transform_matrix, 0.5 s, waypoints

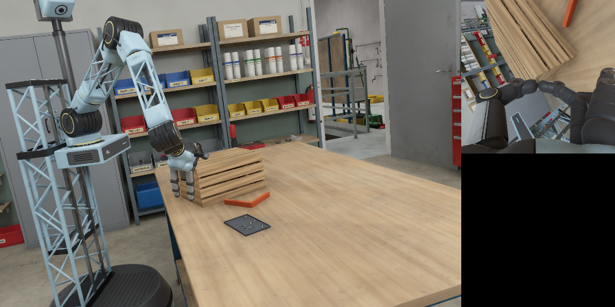R 582 -254 935, 9 81 -58, -32 -53 -79, 0, tips 0 -13 158, 30 119 162, 0 10 160, -30 114 165. Base. Camera 860 -1593 1250, -10 97 -20, 99 7 -13
matrix: 0.943 -0.320 0.094 0.582 -0.260 -0.528 0.809 -0.254 -0.209 -0.787 -0.581 0.935; gripper: 0.000; thumb: 0.000 -0.013 0.158; index: 0.030 0.119 0.162; middle: 0.000 0.010 0.160; ring: -0.030 0.114 0.165
base: 0.000 0.000 0.000

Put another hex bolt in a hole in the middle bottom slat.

matrix: 0.680 -0.725 0.108 0.543 -0.313 -0.154 0.937 -0.193 -0.663 -0.671 -0.332 0.959; thumb: 0.000 -0.013 0.157; index: 0.030 0.119 0.163; middle: 0.000 0.009 0.160
